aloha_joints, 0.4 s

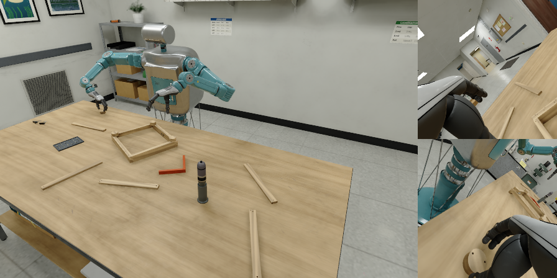R joints 105 91 -120 93 129 -68 -105, 343 -459 37, 0 0 -100, 0 100 0, 54, tips 15 12 124, 24 81 125, 6 82 125. L joints 44 65 -14 116 64 -57 15, 571 321 262, 40 -14 -91, -85 31 -42, 96, tips 15 12 123, 21 -106 124, 4 -106 125. Torso joints 231. Base. Camera 1477 1157 761, -75 -45 -49, -50 86 -2
[0.772, 1.128, -0.250, 2.027, 1.117, -1.000, 0.258, 1.00, 0.015, 0.012, 0.123, 0.021, -0.106, 0.124, 0.004, -0.106, 0.125, 1.830, 1.595, -2.092, 1.619, 2.249, -1.194, -1.831, 0.57, 0.015, 0.012, 0.124, 0.024, 0.081, 0.125, 0.006, 0.082, 0.125, 0.231, 0.000, 0.000, 0.000]

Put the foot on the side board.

[0.772, 1.128, -0.250, 2.027, 1.117, -1.000, 0.258, 1.00, 0.015, 0.012, 0.123, 0.021, -0.106, 0.124, 0.004, -0.106, 0.125, 1.788, 1.562, -2.119, 1.589, 2.283, -1.141, -1.881, 0.34, 0.015, 0.025, 0.124, 0.024, 0.069, 0.125, 0.006, 0.070, 0.125, 0.231, 0.000, 0.000, 0.000]
